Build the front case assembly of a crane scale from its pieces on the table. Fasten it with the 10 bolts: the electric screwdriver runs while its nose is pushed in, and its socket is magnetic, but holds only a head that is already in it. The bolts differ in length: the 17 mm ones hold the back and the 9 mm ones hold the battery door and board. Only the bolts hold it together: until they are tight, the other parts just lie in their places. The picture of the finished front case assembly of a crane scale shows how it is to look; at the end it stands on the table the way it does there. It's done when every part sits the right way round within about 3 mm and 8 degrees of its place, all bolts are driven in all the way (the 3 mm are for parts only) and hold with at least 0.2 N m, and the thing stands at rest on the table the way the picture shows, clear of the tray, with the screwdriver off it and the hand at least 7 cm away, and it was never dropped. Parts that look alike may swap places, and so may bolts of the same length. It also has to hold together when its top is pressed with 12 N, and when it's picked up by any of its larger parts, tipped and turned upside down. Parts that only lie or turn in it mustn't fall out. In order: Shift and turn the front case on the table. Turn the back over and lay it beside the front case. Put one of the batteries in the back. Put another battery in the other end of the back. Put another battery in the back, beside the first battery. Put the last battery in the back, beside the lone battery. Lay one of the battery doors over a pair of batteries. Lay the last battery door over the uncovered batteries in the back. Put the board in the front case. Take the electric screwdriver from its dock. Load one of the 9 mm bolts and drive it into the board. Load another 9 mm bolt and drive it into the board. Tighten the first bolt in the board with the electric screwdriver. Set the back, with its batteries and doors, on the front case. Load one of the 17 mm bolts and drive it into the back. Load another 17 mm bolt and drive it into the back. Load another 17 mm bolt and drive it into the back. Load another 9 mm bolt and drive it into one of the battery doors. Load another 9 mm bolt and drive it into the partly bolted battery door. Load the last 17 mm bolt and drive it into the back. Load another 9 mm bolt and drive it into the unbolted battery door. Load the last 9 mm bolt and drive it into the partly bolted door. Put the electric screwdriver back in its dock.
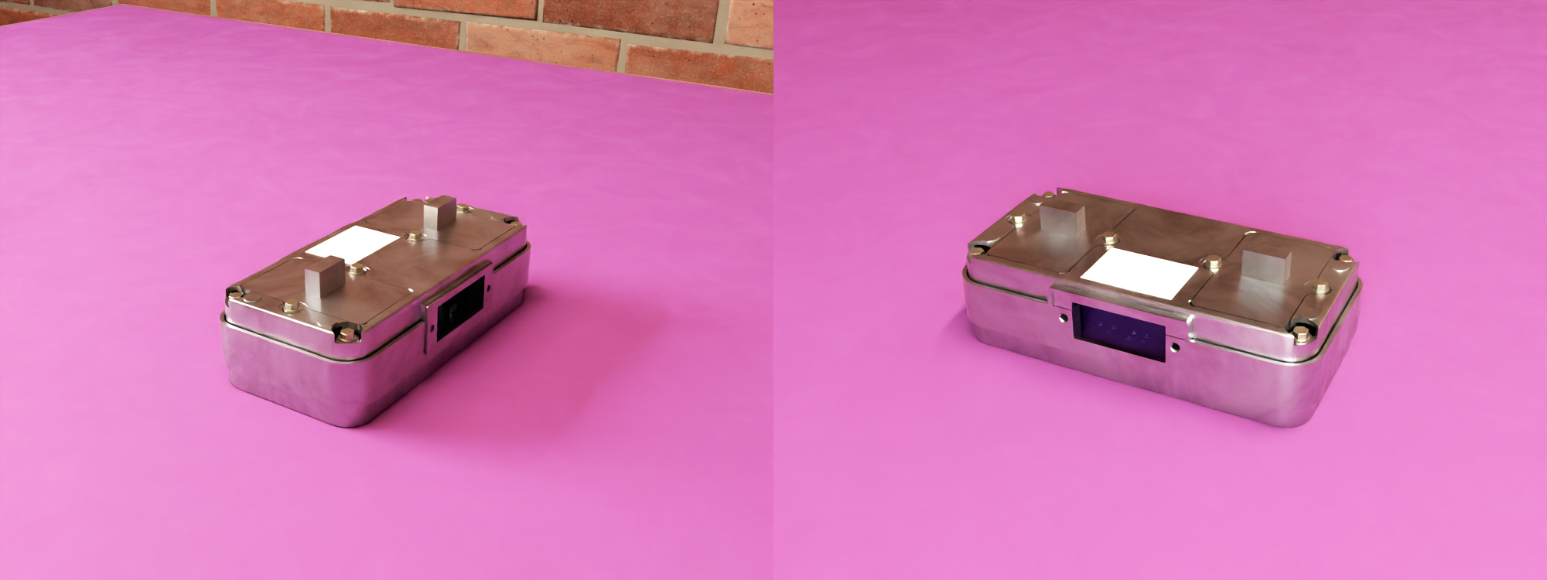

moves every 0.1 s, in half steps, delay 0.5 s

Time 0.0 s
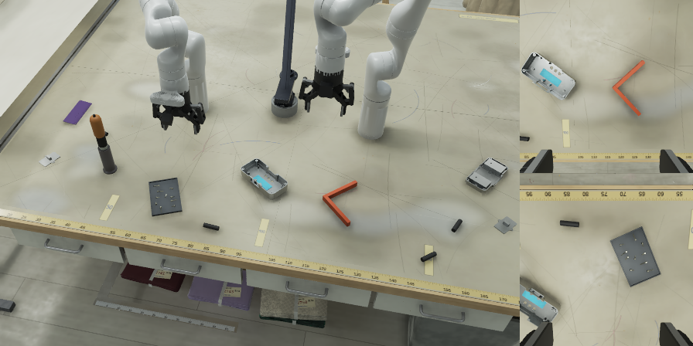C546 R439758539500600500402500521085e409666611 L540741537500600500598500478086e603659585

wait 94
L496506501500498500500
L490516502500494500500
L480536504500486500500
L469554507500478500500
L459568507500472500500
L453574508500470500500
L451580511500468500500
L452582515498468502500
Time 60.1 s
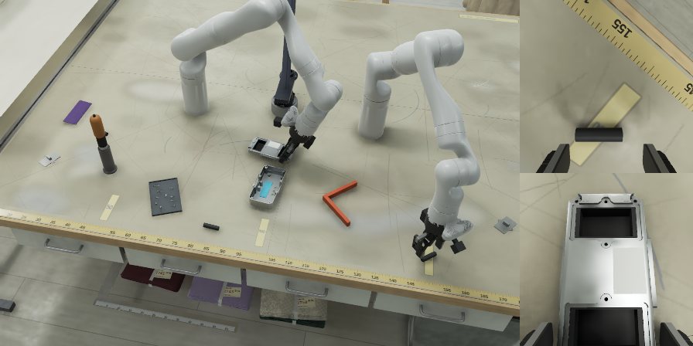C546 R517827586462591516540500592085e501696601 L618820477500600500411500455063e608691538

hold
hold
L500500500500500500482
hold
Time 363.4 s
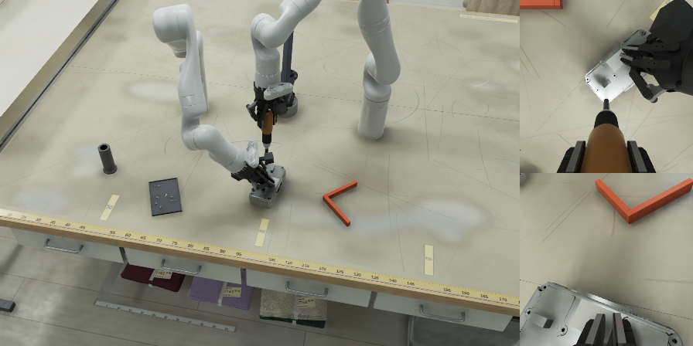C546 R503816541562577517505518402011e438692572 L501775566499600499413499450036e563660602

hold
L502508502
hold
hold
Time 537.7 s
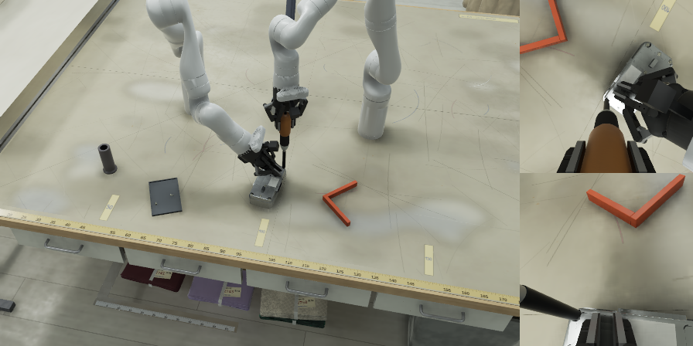C546 R509815553564577502479519404012e435684579 L515773561501600499404500474036e572658602

hold
hold
L502510502
hold
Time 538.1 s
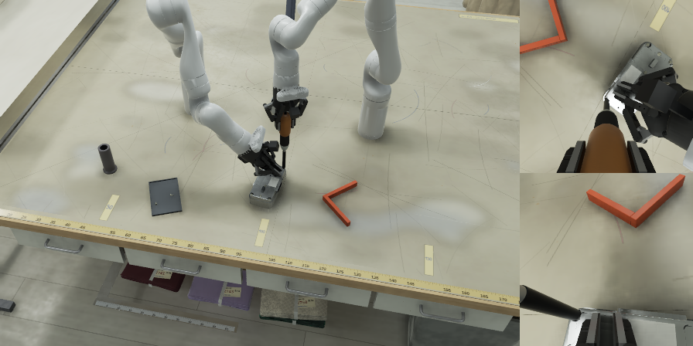C546 R509815553564577502479519404012e435684579 L515773561501600498404500474036e572658602

hold
hold
hold
hold
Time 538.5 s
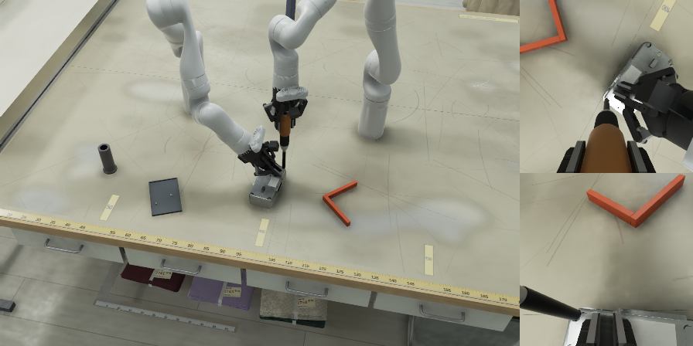C546 R509815553564577502479519404012e435684579 L515773562501600498404501473036e572658602

L502508502
L502510502
hold
hold
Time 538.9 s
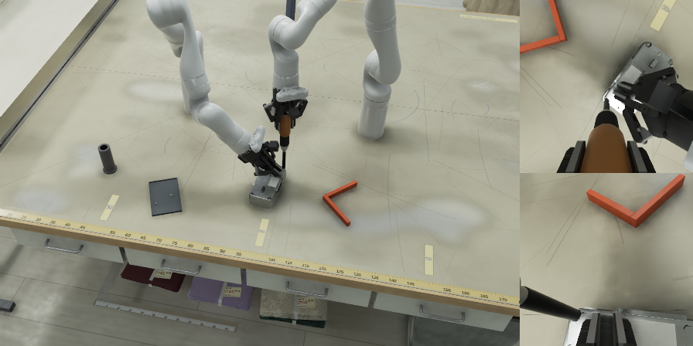C546 R509815553564577502479519404012e435684579 L515773561501600498404500473036e572658602

hold
hold
hold
hold
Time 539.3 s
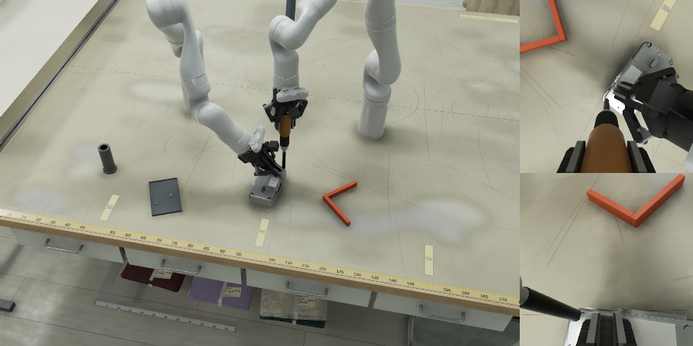C546 R509815553564577502479519404012e435684579 L515774562501600498404500473036e572658602

L502508500
hold
L502510500
hold
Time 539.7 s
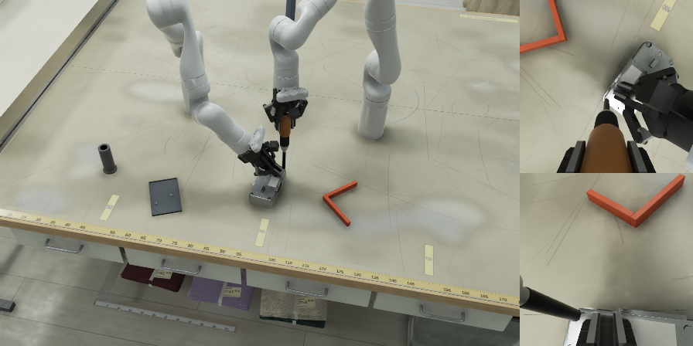C546 R509815553564577502479519404012e435684579 L515774561501600498404500473036e572658602

L505508503
hold
L502508502
hold
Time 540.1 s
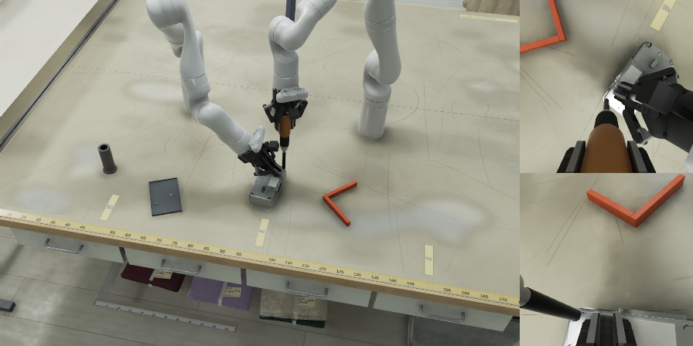C546 R509815553564577502479519404012e435684579 L515774561501600499404501474036e572658602

hold
L502508502
hold
hold
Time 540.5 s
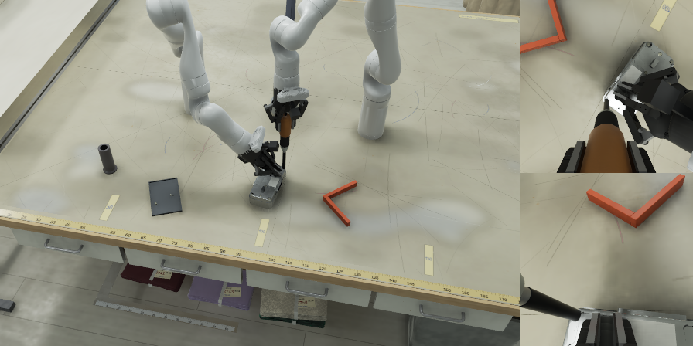C546 R509815553564577502479519404012e435684579 L515774562500600498404500473036e573658602

hold
L502512502
L502510502
hold
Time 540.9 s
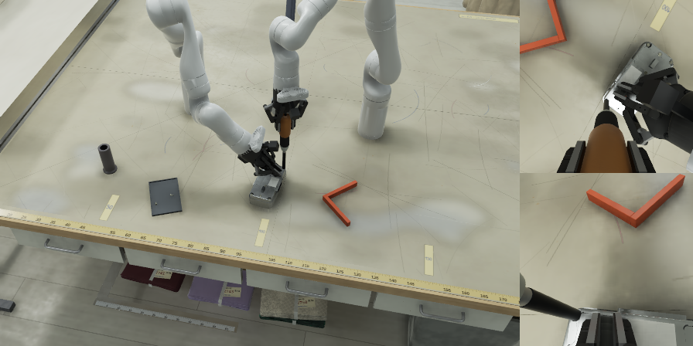C546 R509815553564577502479519404012e435684579 L515774561501600498404500473036e572658602

hold
hold
hold
hold
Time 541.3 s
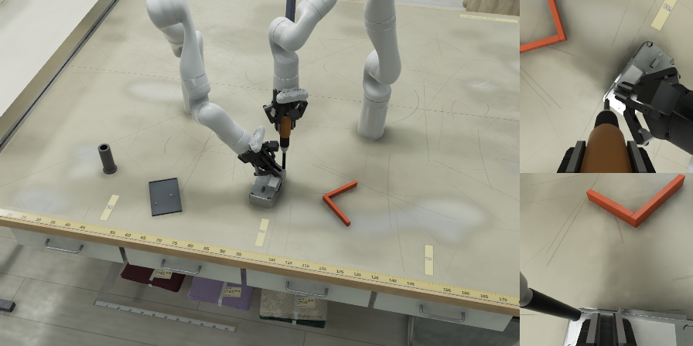C546 R509815553564577502479519404012e435684579 L515775561501600498404500473036e572658602

hold
L502508502
hold
hold
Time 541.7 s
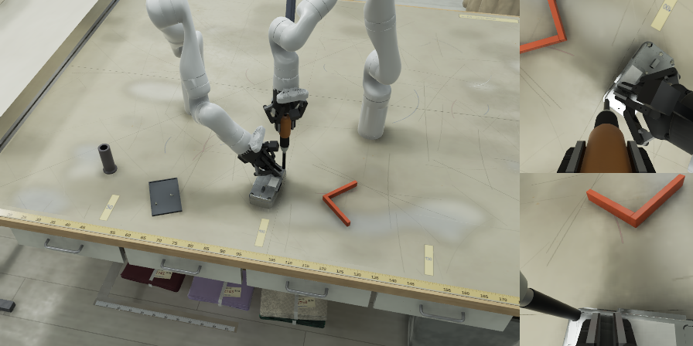C546 R509815553564577502479519404012e435684579 L515775561501600498404500473036e572658602

L500508502
hold
hold
hold
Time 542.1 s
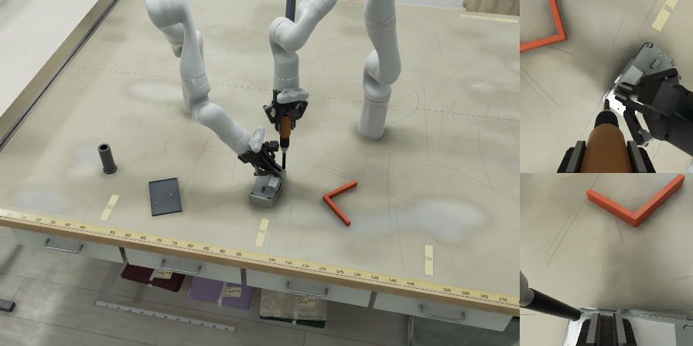C546 R509815553564577502479519404012e435684579 L515775561501600498404500473036e572658602

hold
hold
hold
hold
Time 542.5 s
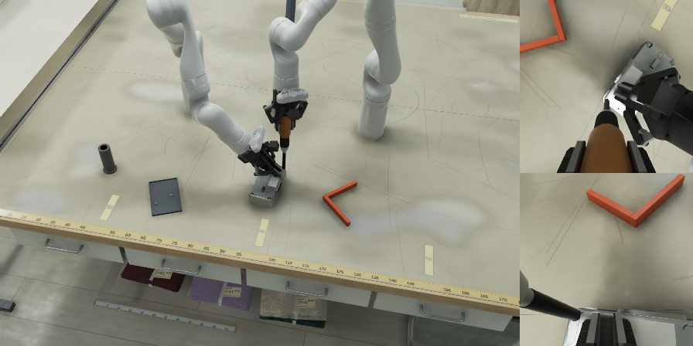C546 R509815553564577502479519404012e435684579 L515775561501600498404500473036e572658602

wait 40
L502506502
L500500500
L500492498
L498484498
L500474500
L500458498
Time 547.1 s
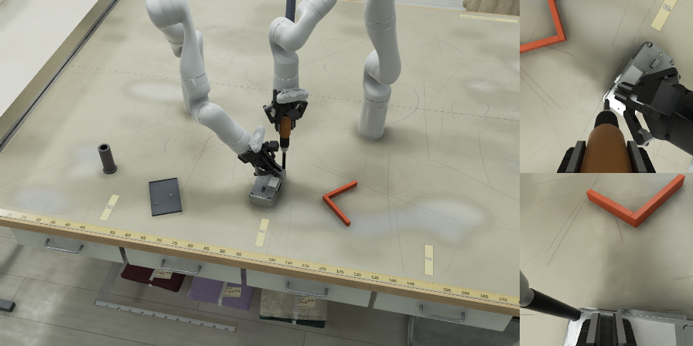C546 R509815553564577502479519404012e435684579 L515775561501600498404500473036e572658602

R500516508 L500458498
R499508504 L500464500
R498494502 L498474500
R494472501 L498488500
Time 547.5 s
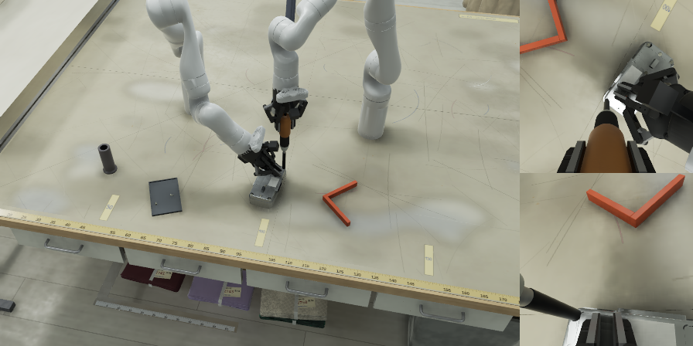C546 R509815553564577502479519404012e435684579 L515773561501600499404501473036e572658602

R482450502502502502496 L498494500
R455438500506508507500
R429444503511514514500
R411452503514520517505
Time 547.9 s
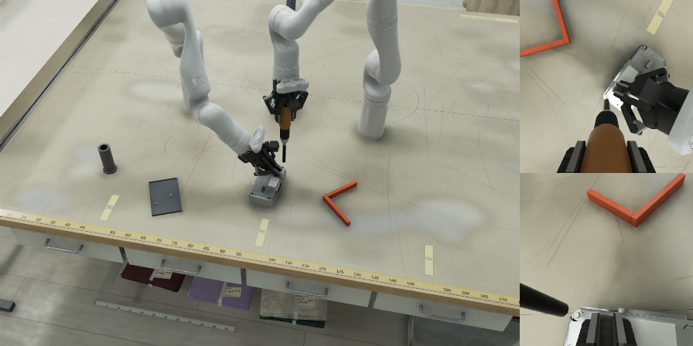C546 R509815554564577502479520404012e435684579 L515765561501600499404501473036e575657603

R403462505518522519500
R397468504519524520500
R396472502517526523500
R395476498515528523500
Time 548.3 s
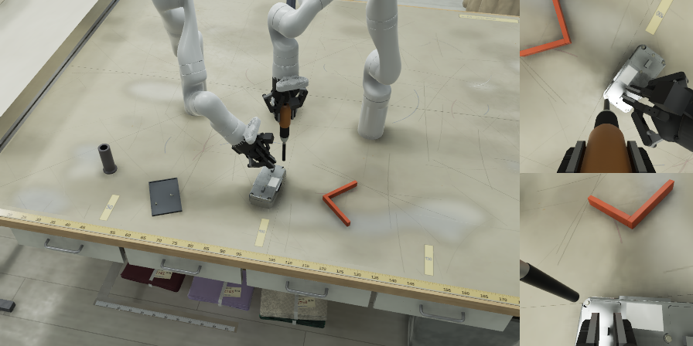C546 R502805554561579502474522406012e436676588 L515764561501600499404501474036e575657604

R394482492515528523500
R393490487513530524500
R395498480513530522500
R396510472511530522500
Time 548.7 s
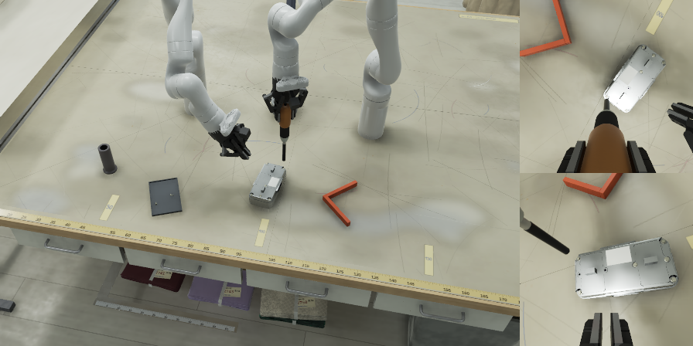C546 R479796555548587502452528417007e437666604 L515764561501600499404501473036e575657604

R397522467509530523500
R402530464509530523500
R404536462507530523500
R407538459505530523500
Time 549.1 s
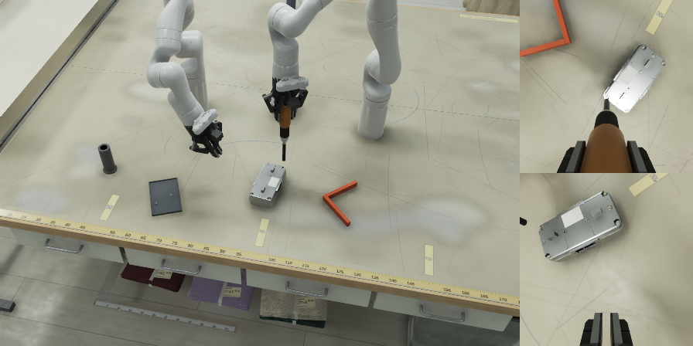C546 R459793552536593501433526430007e437664608 L515764561501600499404501474036e575657604

R409540458505532521500
R415544457502530520500
R424550459502528520500
R441554466500522516500
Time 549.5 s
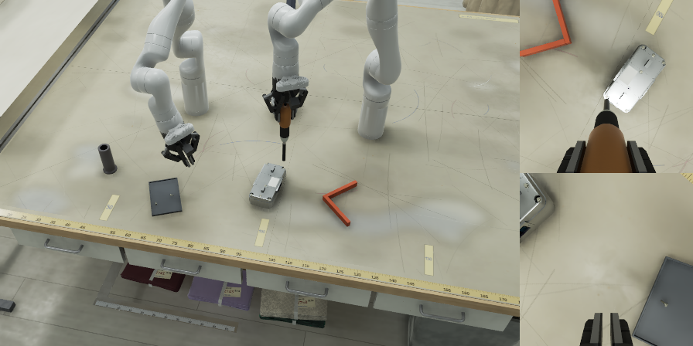C546 R438798545522598501416519449007e438667602 L515764561501600499404501473036e575657604

R460552476498514511500
R477542489499506506500
R491528498
R500514502
